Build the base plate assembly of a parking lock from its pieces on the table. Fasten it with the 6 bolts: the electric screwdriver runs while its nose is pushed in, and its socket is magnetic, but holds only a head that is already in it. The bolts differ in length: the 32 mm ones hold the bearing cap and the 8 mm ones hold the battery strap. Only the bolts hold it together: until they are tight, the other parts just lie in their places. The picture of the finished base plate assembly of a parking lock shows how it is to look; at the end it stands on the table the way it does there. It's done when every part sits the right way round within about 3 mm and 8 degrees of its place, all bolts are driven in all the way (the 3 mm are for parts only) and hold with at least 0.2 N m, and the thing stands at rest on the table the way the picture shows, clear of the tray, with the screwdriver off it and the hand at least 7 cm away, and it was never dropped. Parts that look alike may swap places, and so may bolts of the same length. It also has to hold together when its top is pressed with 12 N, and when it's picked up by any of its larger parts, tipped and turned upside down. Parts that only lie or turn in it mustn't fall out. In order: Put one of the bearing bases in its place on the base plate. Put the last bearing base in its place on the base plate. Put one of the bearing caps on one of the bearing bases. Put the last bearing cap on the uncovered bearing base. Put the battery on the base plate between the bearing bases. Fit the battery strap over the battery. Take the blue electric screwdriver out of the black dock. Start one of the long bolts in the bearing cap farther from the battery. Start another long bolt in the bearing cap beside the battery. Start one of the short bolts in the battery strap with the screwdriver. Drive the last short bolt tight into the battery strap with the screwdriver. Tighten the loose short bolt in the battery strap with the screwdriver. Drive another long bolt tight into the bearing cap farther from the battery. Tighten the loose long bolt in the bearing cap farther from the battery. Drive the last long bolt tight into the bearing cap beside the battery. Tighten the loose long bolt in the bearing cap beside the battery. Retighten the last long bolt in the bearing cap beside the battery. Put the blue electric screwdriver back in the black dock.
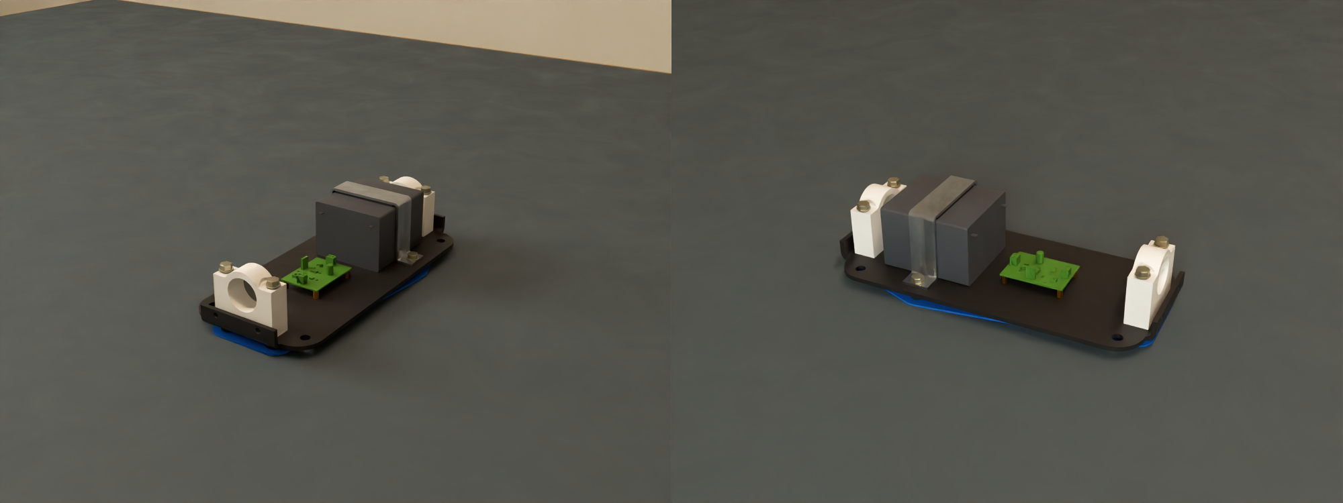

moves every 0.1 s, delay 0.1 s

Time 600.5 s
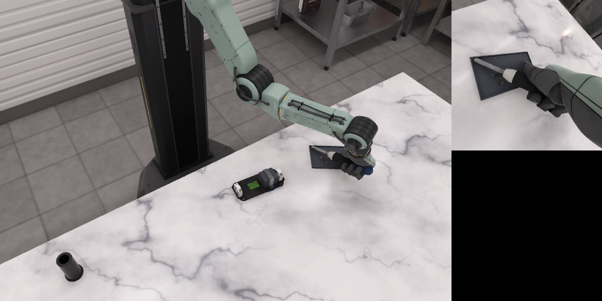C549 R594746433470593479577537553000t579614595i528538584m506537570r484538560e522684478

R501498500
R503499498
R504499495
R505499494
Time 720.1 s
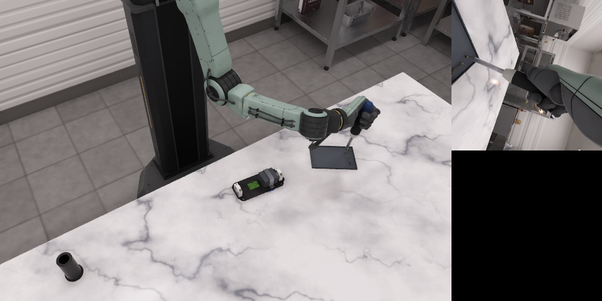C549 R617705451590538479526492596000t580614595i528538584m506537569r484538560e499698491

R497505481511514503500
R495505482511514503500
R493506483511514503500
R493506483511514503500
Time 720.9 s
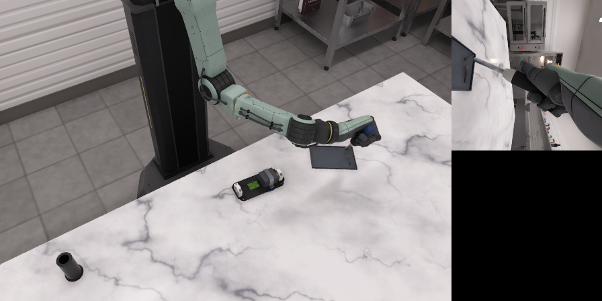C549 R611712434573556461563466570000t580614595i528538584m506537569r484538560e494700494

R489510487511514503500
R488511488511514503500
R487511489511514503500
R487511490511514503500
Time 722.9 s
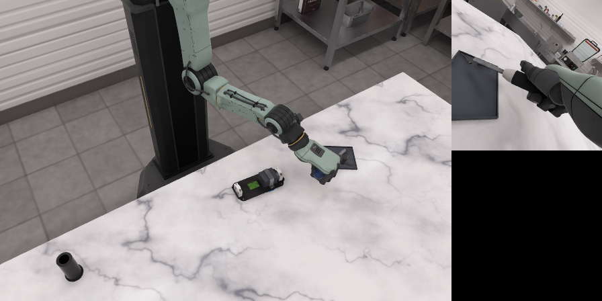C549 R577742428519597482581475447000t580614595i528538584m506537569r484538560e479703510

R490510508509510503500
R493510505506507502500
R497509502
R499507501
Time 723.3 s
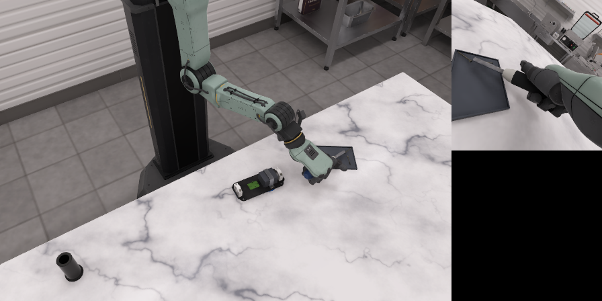C549 R572747431514599492572485432000t580614595i528538584m506537569r484538560e478703511

R500503500
hold
hold
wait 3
R500499500501500499500
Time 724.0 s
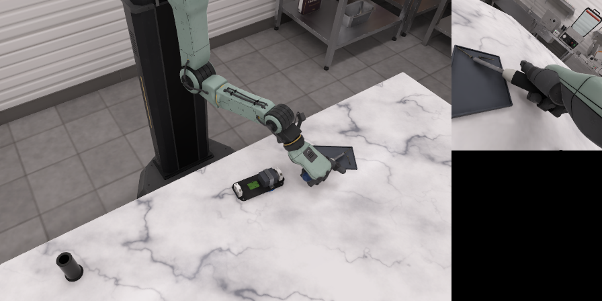C549 R572749432513599493572485432000t580614595i528538584m506537569r484538560e478703511

hold
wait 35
R499500500
hold
R501500501
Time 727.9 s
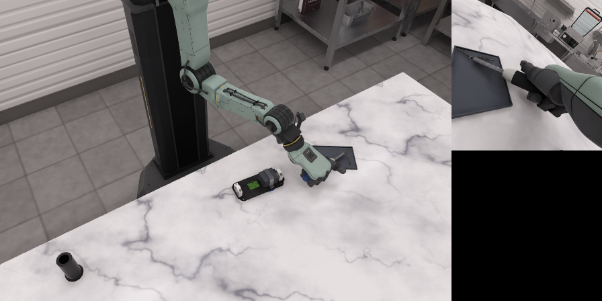C549 R572749431514599494572485432000t580614595i528538584m506537569r484538560e478703511

R503500502
R503500503
R503499503
R503499503
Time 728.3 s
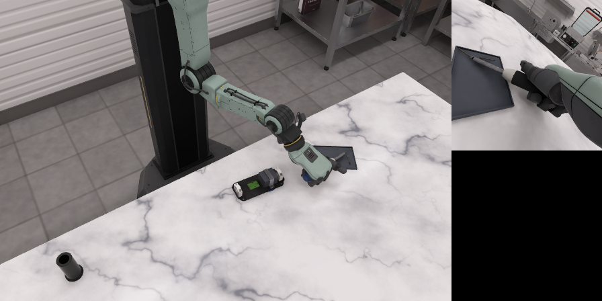C549 R573749432514599494572485432000t580614595i528538584m506537569r484538560e478703511

R503499503
R503499503
R502500503500500501500
R499500503504502505500
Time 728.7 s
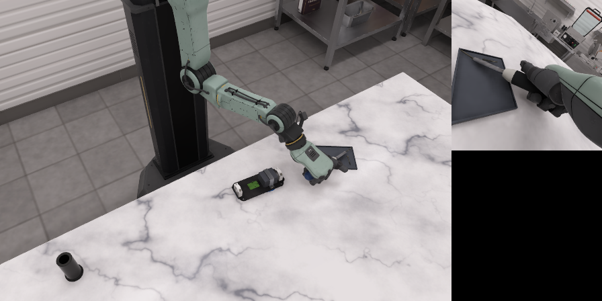C549 R575749433514599494572485432000t580614595i528538584m506537569r484538560e478703511

R498500505509504509500
R498499505511504511500
R497499505511504511500
R496498505511505511500
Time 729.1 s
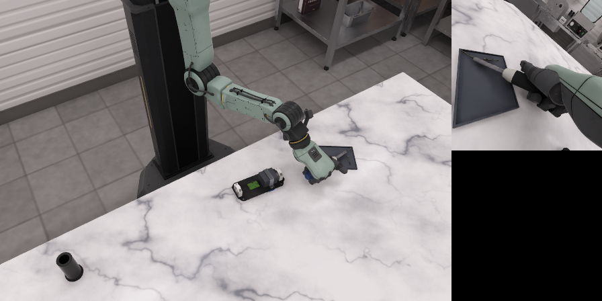C549 R573750435504600504569500428000t580614595i528538584m506537569r484538560e482703507

R496497505511505511500
R497497503507503507500
R499498501
R498498499500500501500
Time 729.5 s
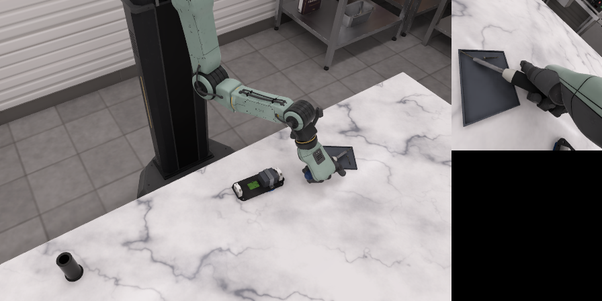C549 R571749438492598519564519425000t580614595i528538584m506537569r484538560e489702502

R497498497
R496499496
R495500496
R496499497
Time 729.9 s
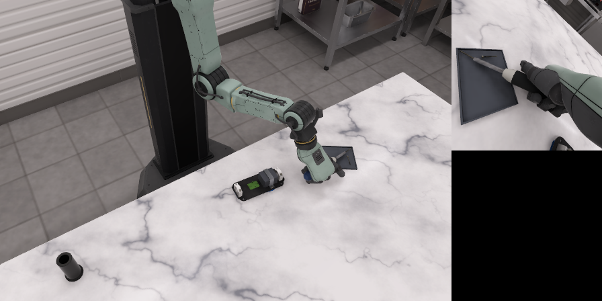C549 R570749437491598519563520425000t580614595i528538584m506537569r484538560e489702502

hold
hold
hold
hold
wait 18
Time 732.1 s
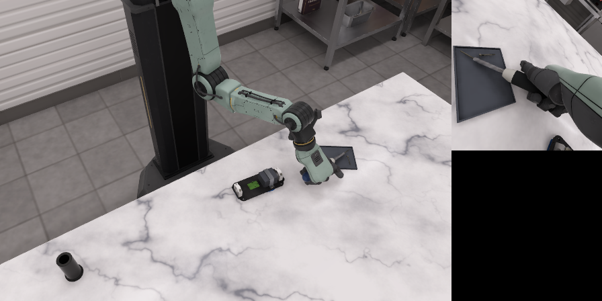C549 R569749436491598519563520425000t580614595i528538584m506537569r484538560e489702502

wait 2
R500494500
R500483499
R499470499499500502500
R496460500497501504500
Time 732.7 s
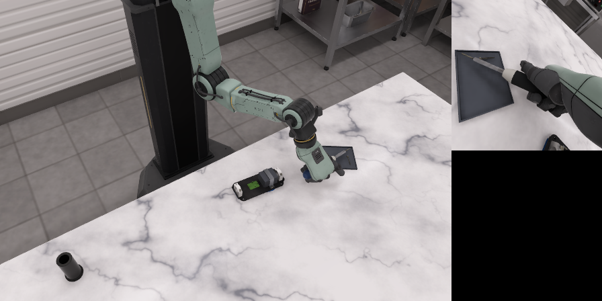C549 R569744436491598519563520425000t580614595i528538584m506537569r484538560e489701501

R487458498496502506500
R474464494495502509500
R464470490494502511500
R460473489493503512500
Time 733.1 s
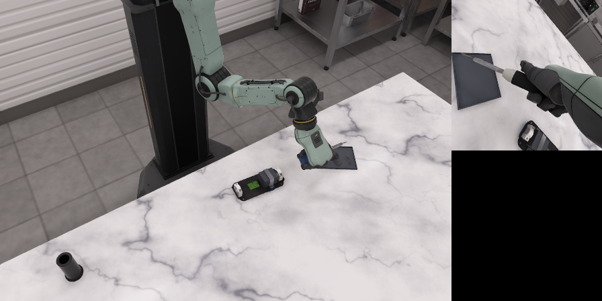C549 R560728434481598512559521422000t580614595i528538584m506537569r484538560e491701500

R460473490493504513500
R462472492492504515500
R465472493491503516500
R467474495491503516500
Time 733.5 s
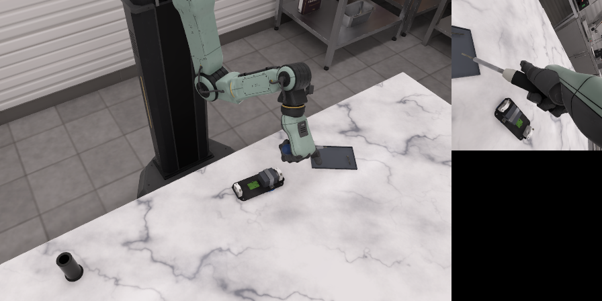C549 R542716430463593502551521416000t580614595i528538584m506537569r484538560e491701500

R469476496491504516500
R471477496491504516500
R474477497491504515500
R476478498490504515500
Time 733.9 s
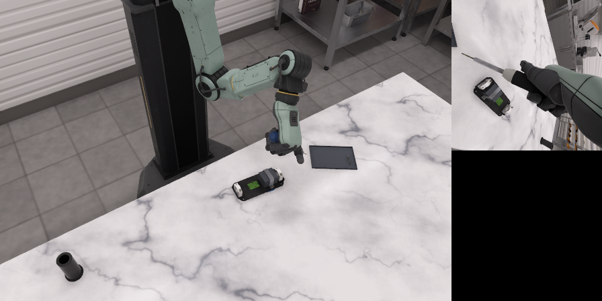C549 R528706427443582492541520411000t580614595i528538584m506537569r484538560e492701500

R476480498490504516500
R476482498491504516500
R477483497491504515500
R476484497490504515500
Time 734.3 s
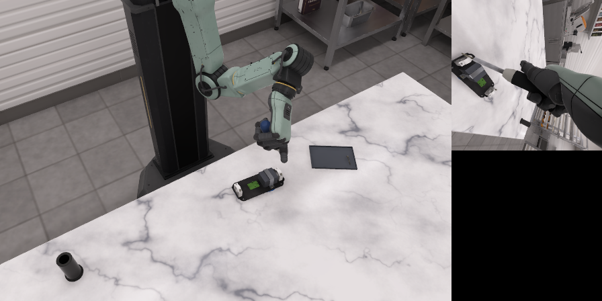C549 R517697426426566486531515406000t580614595i528538584m506537569r484538560e491701502

R474486497490503516500
R473488496491503516500
R470491494491504514500
R466496492492503512500
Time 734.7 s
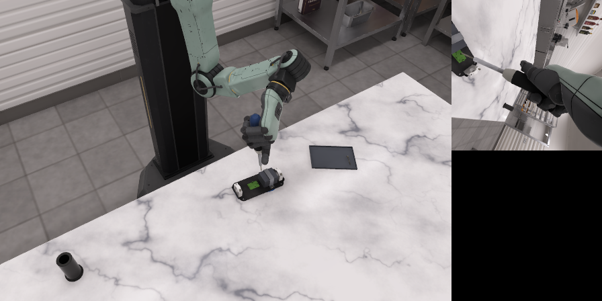C549 R505690425412544482523508403000t580614595i528538584m506537569r484538560e487702505

R469501492494502509500
R479506494
R490507496
R497504499
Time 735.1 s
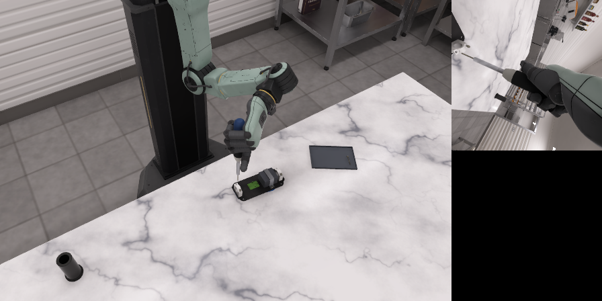C549 R493691422407533482520503402000t580614595i528538584m506537569r484538560e480703510

hold
hold
hold
hold
hold
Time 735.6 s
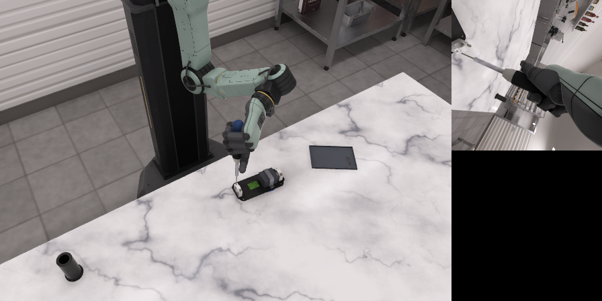C549 R493691421407533482520503402000t580614595i528538584m506537569r484538560e479703511

hold
hold
hold
hold
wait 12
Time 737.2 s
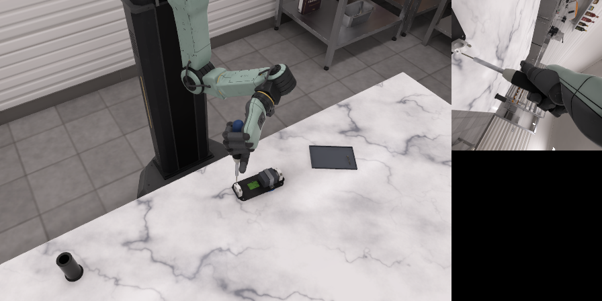C549 R493691421407533482520503402000t580614595i528538584m506537569r484538560e479703511

hold
hold
hold
hold
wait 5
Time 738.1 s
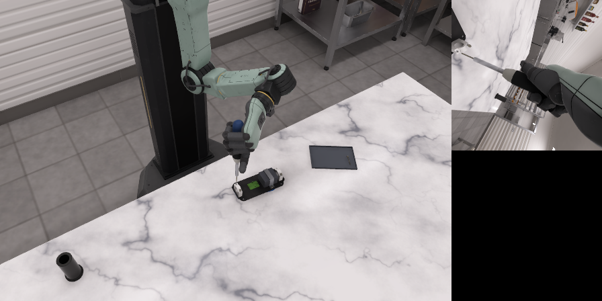C549 R493691421407533482520503402000t580614595i528538584m506537569r484538560e479703511

hold
hold
hold
hold
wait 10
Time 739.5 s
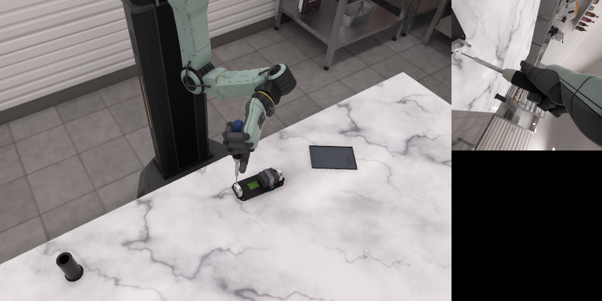C549 R493691421407533482520503402000t580614595i528538584m506537569r484538560e479703511

hold
R500500500
R500502499
R500505499
R499505500
R499504500
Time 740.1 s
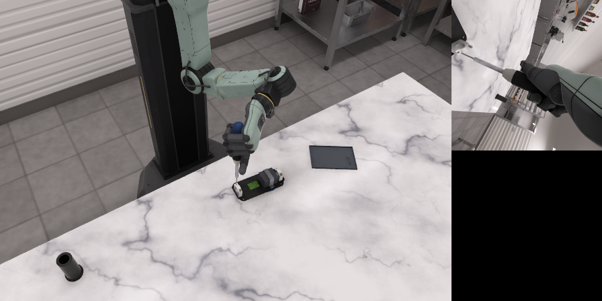C549 R493693421407533482520503402000t580614595i528538584m506537569r484538560e479703511

hold
hold
hold
hold
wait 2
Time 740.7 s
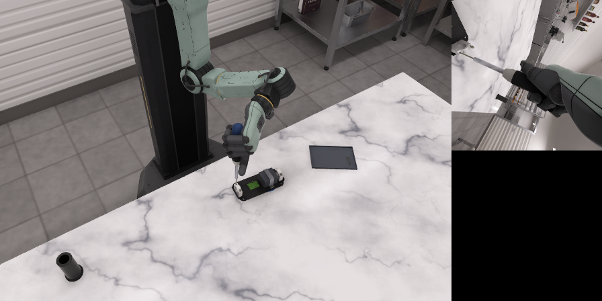C549 R493694421407533482520503402000t580614595i528538584m506537569r484538560e478703511

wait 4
R500500501
hold
R500501500
R500501500
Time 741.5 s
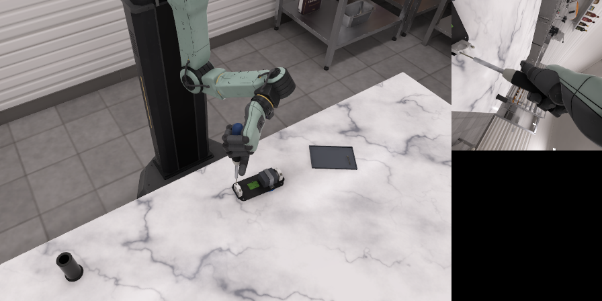C549 R493694421407533482520503402000t580614595i528538584m506537569r484538560e478703511

R500501501
R500501501
R500501500
R500501500
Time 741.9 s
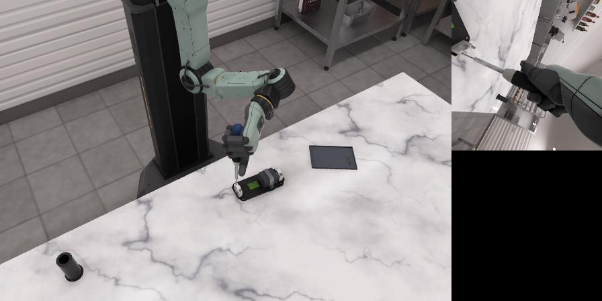C549 R493695421407533482520503402000t580614595i528538584m506537569r484538560e478703512

hold
R500500500
hold
hold
hold
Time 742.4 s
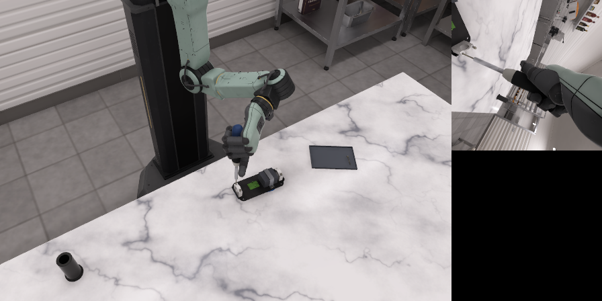C549 R493695421407533482520503402000t580614595i528538584m506537569r484538560e477703512

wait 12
R500500500
R500502500
R500504500
R500505500
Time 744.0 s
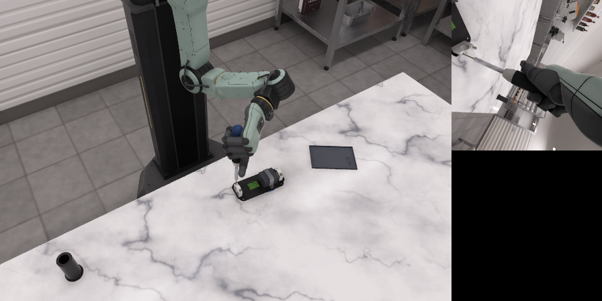C549 R493696421407533482520503402000t580614595i528538584m506537569r484538560e477703512

R500505500
R500504500
R500504501
R500504501
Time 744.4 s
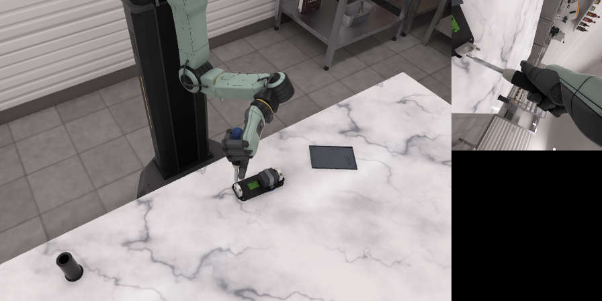C549 R493698421407533482520503402000t580614595i528538584m506537569r484538560e477703512

R500504500
R500504499
R500503500
R500502500
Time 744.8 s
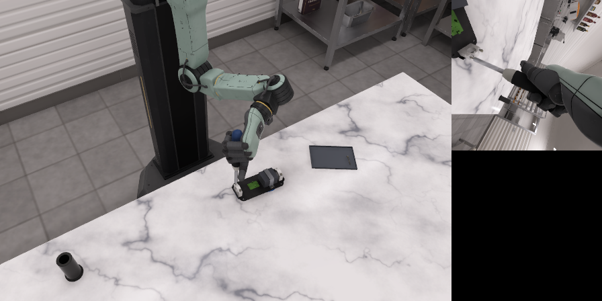C549 R493700421407533482520503402000t580614595i528538584m506537569r484538560e476703513

R499502500
R498504500
R498505499
R498505499
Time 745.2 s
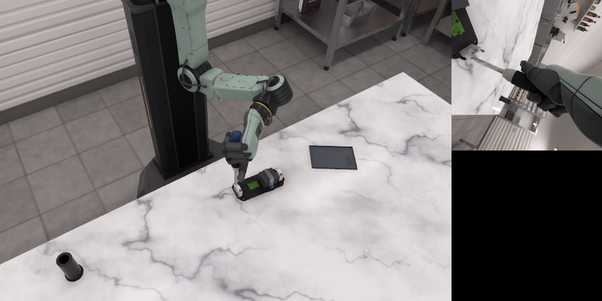C549 R492701421408534482520503402000t580614595i528538583m506537569r484538560e476703513

hold
hold
R500503500
hold
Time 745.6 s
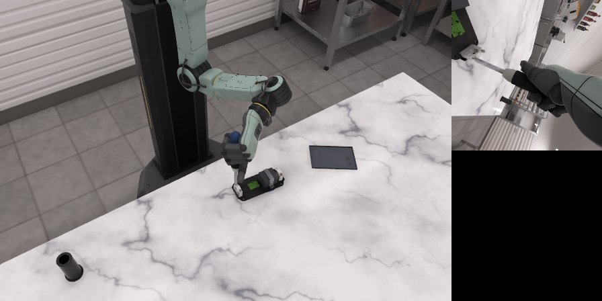C549 R492702421408535482520503402000t580614595i528538583m506537569r484538560e475703514

R500503501
hold
hold
R499503500
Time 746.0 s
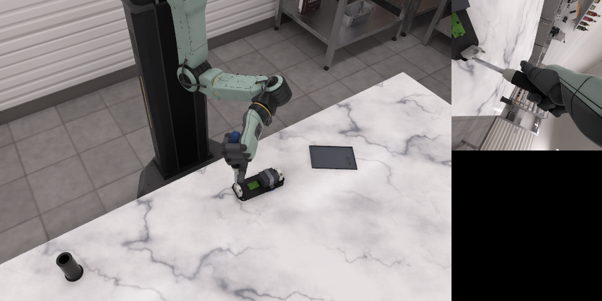C549 R492702421408536482520503402000t580614595i528538583m506537569r484538560e475703514

hold
R499503499
hold
R500503499
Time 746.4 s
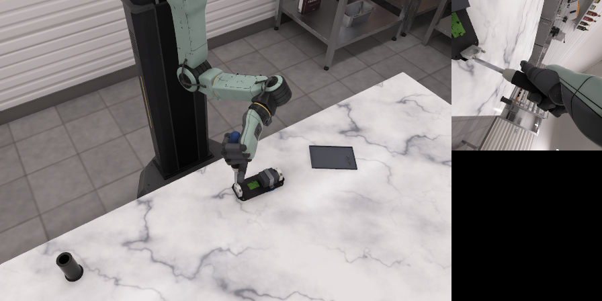C549 R492702421408536482520503402000t580614595i528538583m506537569r484538560e475703514

hold
R500503500
hold
R500503501
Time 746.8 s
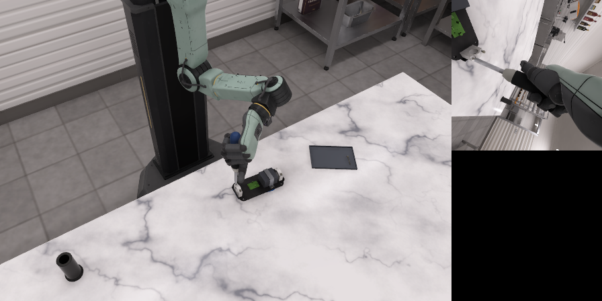C549 R492702421408536482520503402000t580614595i528538583m506537569r484538560e475703514

hold
R499503500
hold
hold
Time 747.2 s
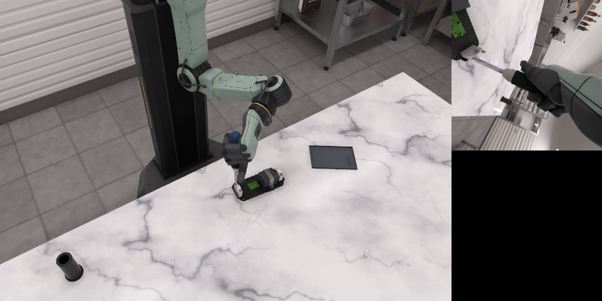C549 R492702421408536482520503402000t580614595i528538583m506537569r484538560e475703514

hold
hold
hold
hold
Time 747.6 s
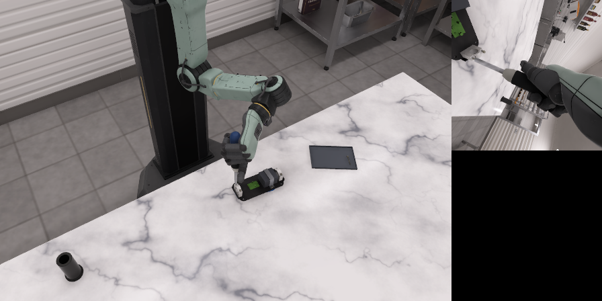C549 R492702421408536482520503402000t580614595i528538583m506537569r484538560e475703514

hold
hold
R499504500
hold
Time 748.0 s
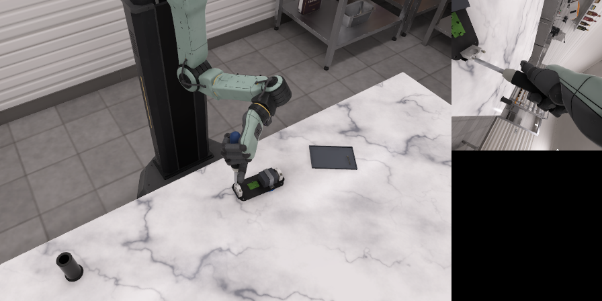C549 R492702421408536482520503402000t580614595i528538583m506537569r484538560e475703514

R499503500
hold
hold
R499504500
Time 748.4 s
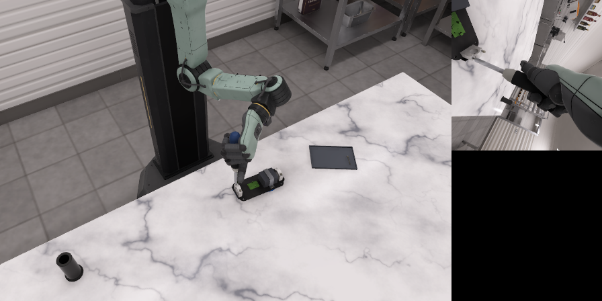C549 R492702421408536482520503402000t580614595i528538583m506537569r484538560e475703514

hold
R499503500
Ri501500495
R499504500
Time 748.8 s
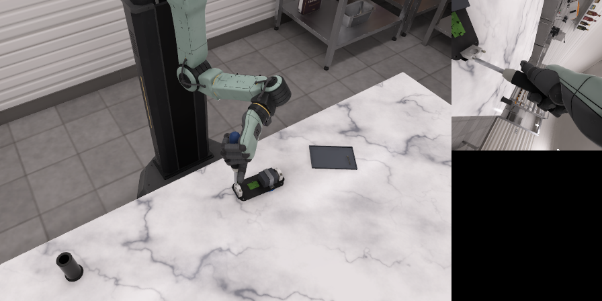C549 R492702421409536482520503402000t580614595i528538583m506537569r484538560e475703514

hold
hold
hold
hold
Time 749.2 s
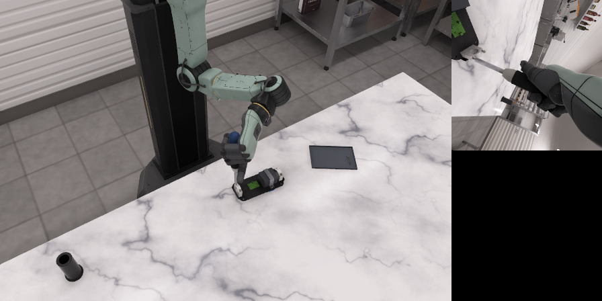C549 R492702421409536482520502402000t580614595i528538583m506537569r484538560e475703514

hold
hold
hold
hold
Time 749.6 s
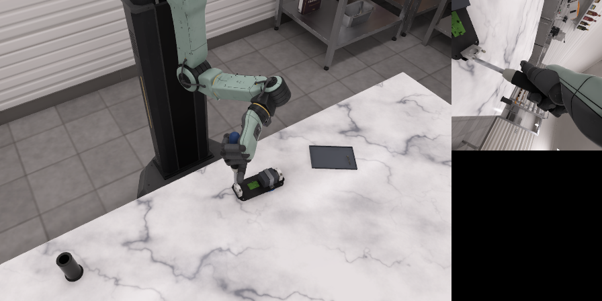C549 R491702421408536482520503402000t580614595i528538583m506537569r484538560e475703514

R500504500
hold
hold
hold
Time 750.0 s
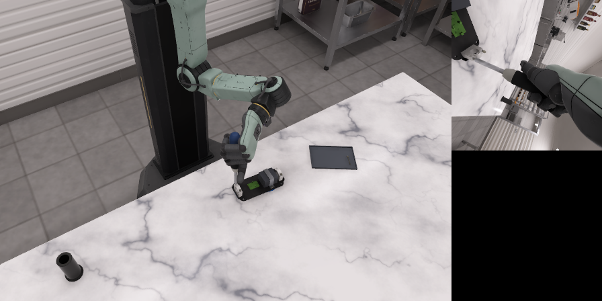C549 R492703421408536482520503402000t580614595i528538583m506537569r484538560e475703514

hold
R499504500
hold
hold
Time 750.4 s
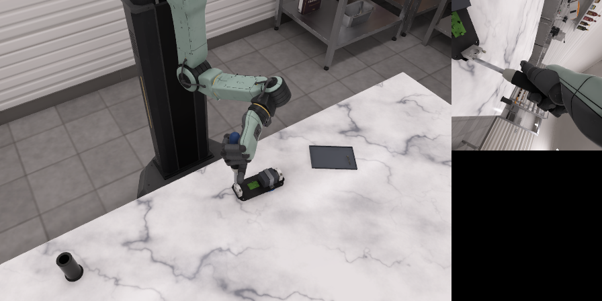C549 R492703421408536482520503402000t580614595i528538583m506537569r484538560e475703514

hold
hold
hold
hold
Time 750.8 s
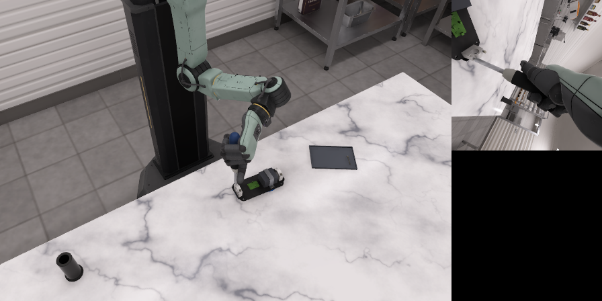C549 R491703421408536482520503402000t580614595i528538583m506537569r484538560e475703514

hold
hold
hold
R500504500
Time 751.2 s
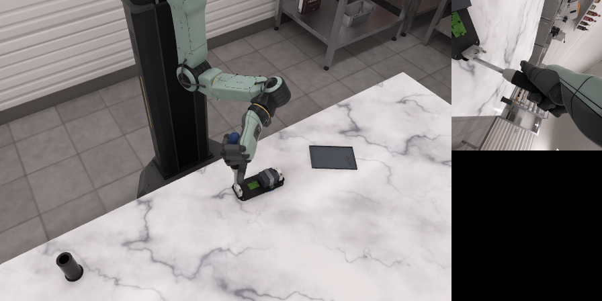C549 R492703421408536482520503402000t580614595i528538583m506537569r484538560e475703514

hold
hold
hold
hold
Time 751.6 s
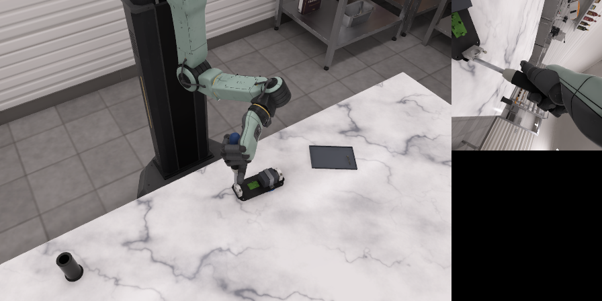C549 R492703421408536482520503402000t580614595i528538583m506537569r484538560e475703514

hold
hold
hold
R499503500
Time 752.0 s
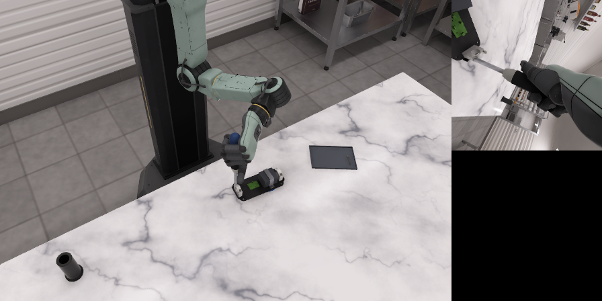C549 R492703421408536482520503402000t580614595i528538583m506537569r484538560e475703514

hold
hold
hold
R499504500
